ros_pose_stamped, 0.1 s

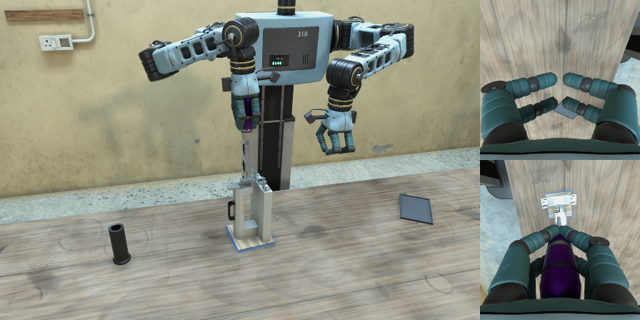R 477 -241 360, 2 6 -100, 100 0 2, 0, tips 20 -7 130, 19 5 131, -19 7 128, -19 -8 129. L 522 -13 266, 0 -2 -100, -100 -1 0, 6, tips 19 11 109, 19 -11 109, -19 -11 108, -19 11 109. Base. Camera 1326 -447 709, -87 19 -46, 22 98 0
right_pose: {position: {x: 0.4774, y: -0.2407, z: 0.3601}, orientation: {x: -0.706, y: -0.708, z: -0.028, w: 0.016}}
right_gripper: {position: 0.0000}
right_thumb: {thumb_x: 0.0201, thumb_y: -0.0068, thumb_z: 0.1295}
right_index: {index_x: 0.0186, index_y: 0.0052, index_z: 0.1308}
right_middle: {middle_x: -0.0186, middle_y: 0.0070, middle_z: 0.1283}
right_ring: {ring_x: -0.0186, ring_y: -0.0078, ring_z: 0.1290}
left_pose: {position: {x: 0.5223, y: -0.0131, z: 0.2659}, orientation: {x: 0.709, y: -0.705, z: 0.010, w: 0.007}}
left_gripper: {position: 0.0056}
left_thumb: {thumb_x: 0.0186, thumb_y: 0.0107, thumb_z: 0.1091}
left_index: {index_x: 0.0186, index_y: -0.0111, index_z: 0.1093}
left_middle: {middle_x: -0.0186, middle_y: -0.0106, middle_z: 0.1085}
left_ring: {ring_x: -0.0186, ring_y: 0.0109, ring_z: 0.1092}
base: {forward: 0.0000, left: 0.0000, turn_left: 0.000}

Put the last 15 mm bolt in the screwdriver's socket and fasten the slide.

right_pose: {position: {x: 0.4770, y: -0.2405, z: 0.3553}, orientation: {x: -0.705, y: -0.708, z: -0.025, w: 0.015}}
right_thumb: {thumb_x: 0.0188, thumb_y: 0.0014, thumb_z: 0.1259}
right_index: {index_x: 0.0186, index_y: -0.0102, index_z: 0.1226}
right_middle: {middle_x: -0.0186, middle_y: -0.0024, middle_z: 0.1245}
right_ring: {ring_x: -0.0186, ring_y: 0.0030, ring_z: 0.1242}
left_pose: {position: {x: 0.5220, y: -0.0131, z: 0.2653}, orientation: {x: 0.709, y: -0.705, z: 0.010, w: 0.008}}
left_gripper: {position: 0.0058}
left_thumb: {thumb_x: 0.0186, thumb_y: 0.0106, thumb_z: 0.1092}
left_index: {index_x: 0.0186, index_y: -0.0111, index_z: 0.1094}
left_middle: {middle_x: -0.0186, middle_y: -0.0109, middle_z: 0.1082}
left_ring: {ring_x: -0.0186, ring_y: 0.0111, ring_z: 0.1094}
